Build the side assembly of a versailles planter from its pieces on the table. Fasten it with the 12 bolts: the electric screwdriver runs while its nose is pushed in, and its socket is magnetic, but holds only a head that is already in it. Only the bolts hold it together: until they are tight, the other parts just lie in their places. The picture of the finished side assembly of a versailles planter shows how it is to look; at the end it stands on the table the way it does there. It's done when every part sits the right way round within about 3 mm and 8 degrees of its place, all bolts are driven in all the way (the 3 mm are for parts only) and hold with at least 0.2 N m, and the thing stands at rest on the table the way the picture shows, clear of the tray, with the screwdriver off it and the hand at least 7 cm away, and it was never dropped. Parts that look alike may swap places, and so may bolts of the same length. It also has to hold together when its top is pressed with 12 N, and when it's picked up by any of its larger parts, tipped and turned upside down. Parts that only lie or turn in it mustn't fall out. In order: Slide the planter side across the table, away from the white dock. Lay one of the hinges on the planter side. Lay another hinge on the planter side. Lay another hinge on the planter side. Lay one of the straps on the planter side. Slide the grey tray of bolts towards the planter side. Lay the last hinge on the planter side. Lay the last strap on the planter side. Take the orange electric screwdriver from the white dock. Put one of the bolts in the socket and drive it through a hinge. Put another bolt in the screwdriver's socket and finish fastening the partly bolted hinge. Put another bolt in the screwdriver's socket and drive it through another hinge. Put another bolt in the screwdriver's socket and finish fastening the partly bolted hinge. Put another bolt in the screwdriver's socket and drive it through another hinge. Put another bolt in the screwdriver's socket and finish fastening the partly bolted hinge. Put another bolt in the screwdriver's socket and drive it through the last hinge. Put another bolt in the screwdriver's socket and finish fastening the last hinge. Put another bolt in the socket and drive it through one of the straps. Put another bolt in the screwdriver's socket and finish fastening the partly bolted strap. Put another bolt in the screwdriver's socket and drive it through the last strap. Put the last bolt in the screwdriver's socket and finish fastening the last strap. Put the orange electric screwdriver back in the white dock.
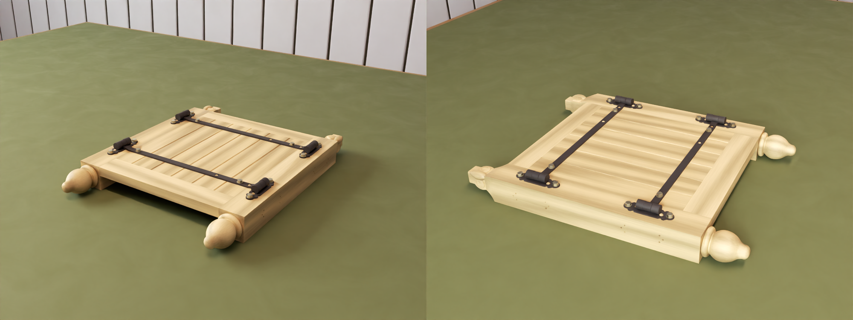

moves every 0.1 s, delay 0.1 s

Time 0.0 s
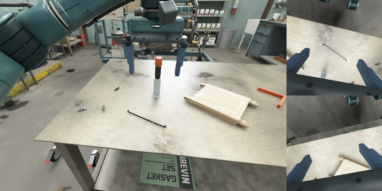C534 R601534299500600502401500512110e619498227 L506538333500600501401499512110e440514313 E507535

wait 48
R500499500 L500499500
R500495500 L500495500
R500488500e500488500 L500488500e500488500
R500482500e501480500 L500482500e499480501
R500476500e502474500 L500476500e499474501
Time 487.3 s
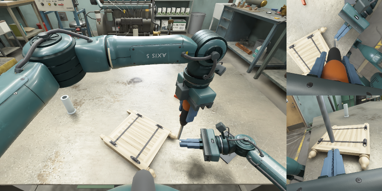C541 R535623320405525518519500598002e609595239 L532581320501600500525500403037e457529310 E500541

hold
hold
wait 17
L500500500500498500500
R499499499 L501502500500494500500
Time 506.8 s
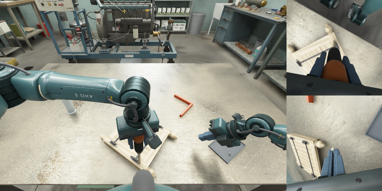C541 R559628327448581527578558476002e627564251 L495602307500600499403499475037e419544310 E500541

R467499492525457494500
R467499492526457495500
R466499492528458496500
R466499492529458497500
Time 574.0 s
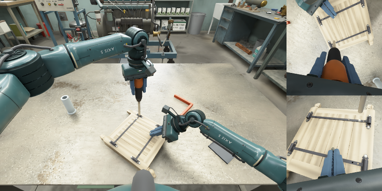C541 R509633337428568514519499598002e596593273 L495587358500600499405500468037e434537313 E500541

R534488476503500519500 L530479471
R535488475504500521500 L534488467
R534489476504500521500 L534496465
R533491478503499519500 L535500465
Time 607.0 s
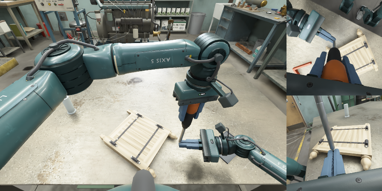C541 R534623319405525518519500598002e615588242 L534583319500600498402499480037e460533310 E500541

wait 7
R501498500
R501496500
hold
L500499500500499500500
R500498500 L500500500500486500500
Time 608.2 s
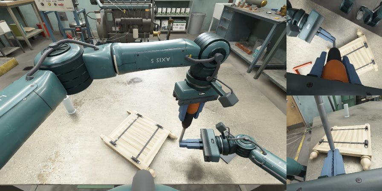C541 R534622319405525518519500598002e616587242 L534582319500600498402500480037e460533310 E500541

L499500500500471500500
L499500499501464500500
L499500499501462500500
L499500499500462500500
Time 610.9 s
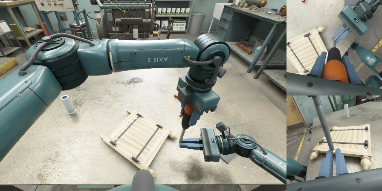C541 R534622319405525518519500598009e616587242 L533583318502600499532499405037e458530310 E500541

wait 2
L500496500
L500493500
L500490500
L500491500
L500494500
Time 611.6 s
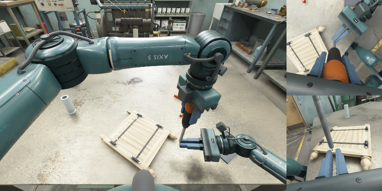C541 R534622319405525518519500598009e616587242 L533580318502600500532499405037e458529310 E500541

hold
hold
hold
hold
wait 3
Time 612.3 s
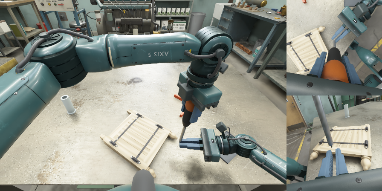C541 R534622319405525518519500598009e616587242 L533579318502600500532499405037e458529310 E500541

hold
hold
hold
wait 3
R502499500 L498499502
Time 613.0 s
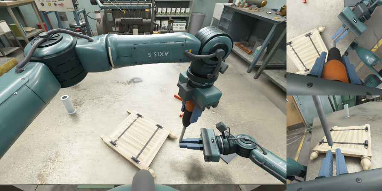C541 R534622319405525518519500598009e616587242 L533579318502600500532499405037e458529310 E500541

R510497499 L493498508
R519495498500500498500 L486498517
R529495499501500493500 L479499527
R537497503501501485500 L473501534
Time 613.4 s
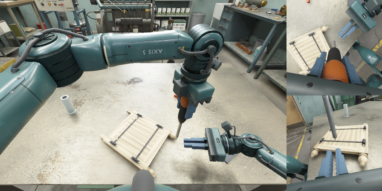C541 R540620319406527518519499598009e618585241 L529579323502600500532499405037e455529311 E500541

R544505510502501473500 L471504537
R548512517503500463500 L473508535
R551516520502499457500 L479515528
R553517521501499454500 L485522520501500501500
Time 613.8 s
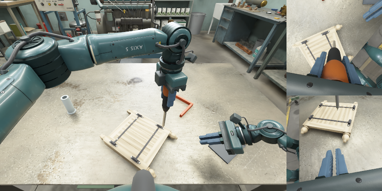C541 R559623324426564520516488598009e626569243 L518582338502600499532499405037e447531312 E500541

R555516522500498452500 L489527514
R556514522499497452500 L493527510
R556511522497496453500 L495523506
R556509521495496453500 L497515504
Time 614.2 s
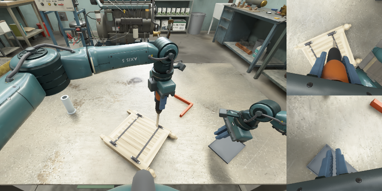C541 R583629333482597517502483598009e626566253 L514593344501600500532500405037e445536313 E500541

R554508520493496454500
R546510517492497460500 L500500500
R532515512493498471500
R519520506496498482500
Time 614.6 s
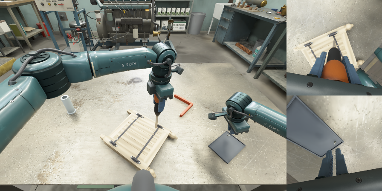C541 R604633341541591508491495599009e618571268 L513596344501600500532500405037e444538313 E500541

R508521502498498492500
R502517500499499497500
R500509499
R499503499
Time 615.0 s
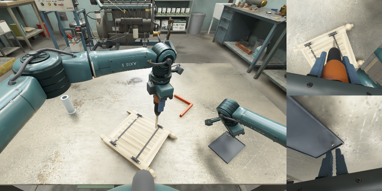C541 R608640342551586506489499599009e613575272 L513596344501600500532500405037e444538313 E500541

hold
hold
hold
hold
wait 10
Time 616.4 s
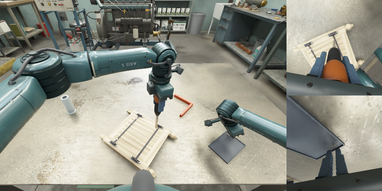C541 R607640342551586506489499599009e613575272 L513596344501600500532500405037e444538313 E500541

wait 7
R500501500 L500500500
R501503501500501500500 L502502500
R501505501500502500500 L504505499
L504506499
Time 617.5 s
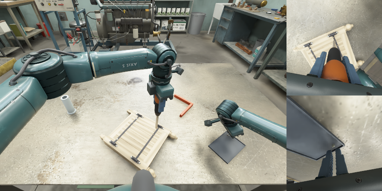C541 R608641342551586506489499599009e613575272 L513597345501600500532500405037e445539313 E500541

L501505500
R499502500 L500502500
R499504500500500500503 L501500500
R499504500500500500503
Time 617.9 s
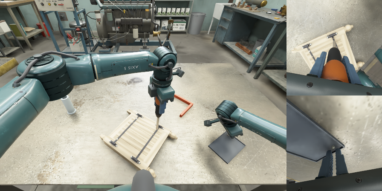C541 R608642342551586505491499600009e612576273 L514599344501600500532500405037e446540313 E500541

R500502500500500500497 L499499500
R499502501
R498502500 L498499500
L500499499
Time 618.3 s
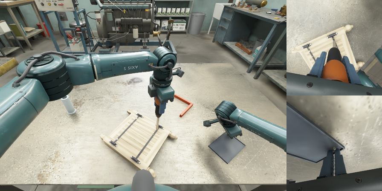C541 R607643342551586505491499600005e612576273 L514599344501600500532500405037e446540313 E500541

R499502500500500501495 L500500499
R499502500
L500500500
hold
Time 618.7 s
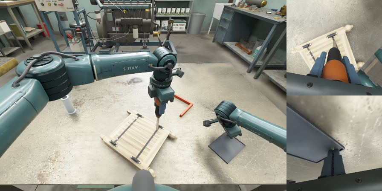C541 R607643342551586505491499600002e611576273 L514599344501600501532500405037e445540313 E500541

L500500500
L500500500
hold
hold
hold
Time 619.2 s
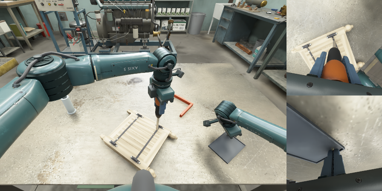C541 R607643342551586505491499600002e611576273 L514600344501600500532500405037e445540313 E500541

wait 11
R500501500
R500495500 L500502500
R499486500 L500505500
R497475500500500502500 L500507500
R493470498500500504500 L499509499
R481474496502501511500
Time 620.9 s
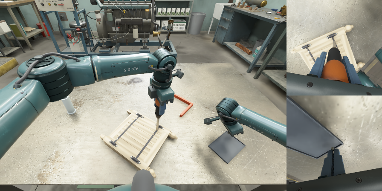C541 R607639342550586505491499600002e613574273 L514600344501600500532500405037e446541313 E500541

R466482495504502520500
R455492493504504526500 L499506500
R449499491504504530500
R446501490503504532500
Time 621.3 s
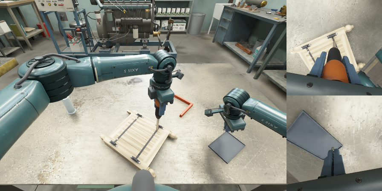C541 R594629340527596509495492600002e617571270 L514601344501600501532500405037e445541313 E500541

R445500490503504532500
R445499490502504532500
R446499490501504532500e500512483
R446498490500504532500 L499506500
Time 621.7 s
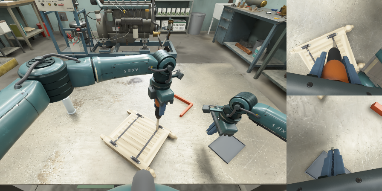C541 R570629336482597514505487599002e619574263 L514601344501600500532500405037e445541313 E500541

R445497489499504532500
R446496489499503532500
R447496489499502530500
R451499493498502525500
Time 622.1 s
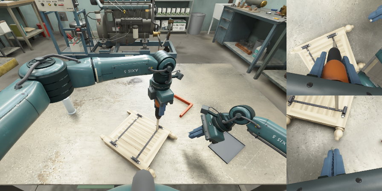C541 R547628331441579515515493599002e617581257 L514602344502600500532500405037e445541313 E500541

R456503497498501518500 L499506500
R461508500499500511500
R464511503500500506500
R469511505
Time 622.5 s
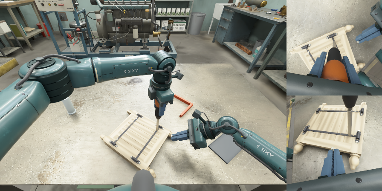C541 R528629329421560515518499598002e610591256 L514602345502600500532500405037e445541313 E500541

R473511505 L500506499
R482510504
R491509502
R498508501 L499506500
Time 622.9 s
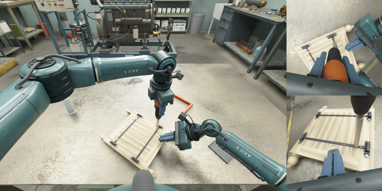C541 R517634331420558515518500598002e602596260 L515602344501600501532500405037e446541313 E500541

R499508500
R500505500
L499506499
R501502500
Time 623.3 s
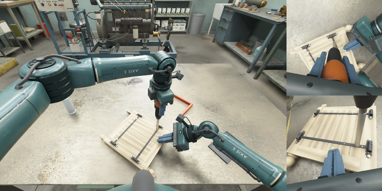C541 R516636331420558515518499598002e601597260 L514602344501600500532500405037e446542313 E500541

hold
L499506500
hold
hold
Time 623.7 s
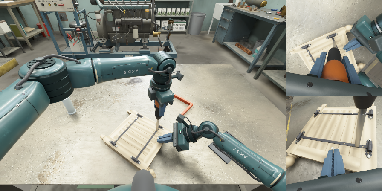C541 R516636331420558515518499598002e601597260 L514602344502600501532500405037e445542313 E500541

hold
hold
L499506500
hold
